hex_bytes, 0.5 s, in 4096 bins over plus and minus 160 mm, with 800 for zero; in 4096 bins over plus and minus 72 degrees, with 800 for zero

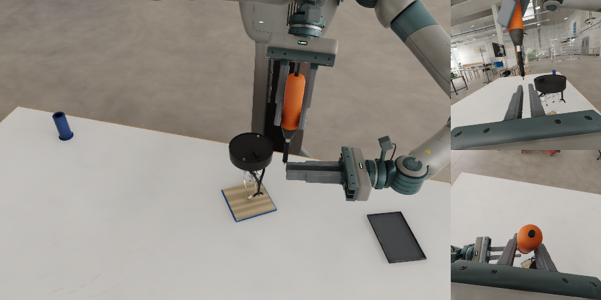R 126 495 612, -15 82 -56, -97 0 26, 36. L 148 651 625, -100 3 9, 9 0 100, 15. Base. Camera 1626, 0 68 73, 100 1 0

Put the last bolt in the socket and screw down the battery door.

6B4B087428007F87FECB0876B129508028027FBFFF800800800
